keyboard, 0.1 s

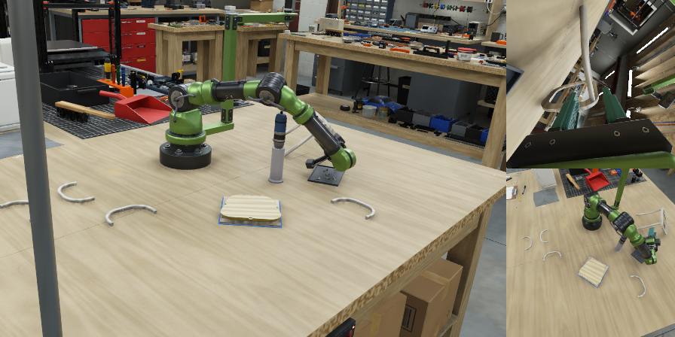R 264 507 1648, -19 -1 98, -67 -73 -14, 44. Camera 596, 2 36 93, 100 -6 0

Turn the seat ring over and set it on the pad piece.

> a1 w4
